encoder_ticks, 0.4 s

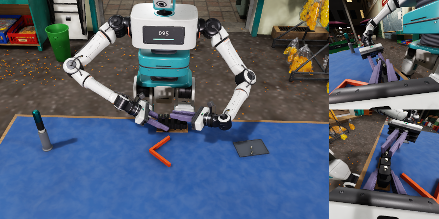R joints 56 43 -92 103 -69 28 -63, 374 25 27, -2 84 -55, 100 2 0, 41. L joints 37 39 -52 78 -48 83 -98, 373 63 99, -39 -90 -20, -92 40 0, 16. Torso joints 343. Base. Camera 1529 54 1082, -77 -2 -64, -4 100 1
2685,2543,998,3224,1262,2362,1326,41,2464,2487,1455,2935,1499,2998,931,16,343,0,0,2048

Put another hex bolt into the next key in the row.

2684,2543,998,3224,1262,2361,1325,1,2472,2496,1458,2940,1502,3004,942,16,343,0,0,2048
